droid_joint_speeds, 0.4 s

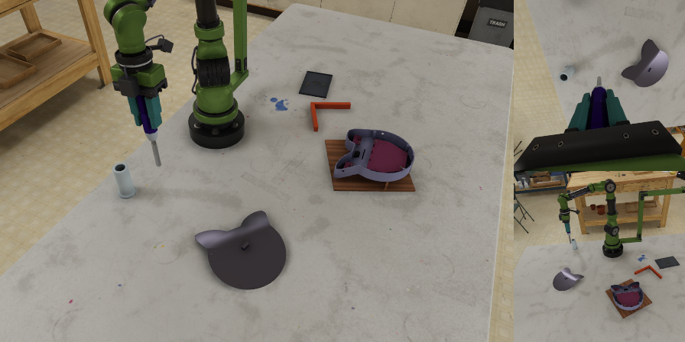R joints 52 -8 -31 109 -26 87 -25, 32 -315 271, 7 -7 -99, 99 12 7, 28. Camera 542 -841 811, -31 64 -70, 90 44 1

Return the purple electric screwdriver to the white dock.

[0.29, 0.24, -0.36, -0.18, -0.03, 0.11, -0.05, 1.00]
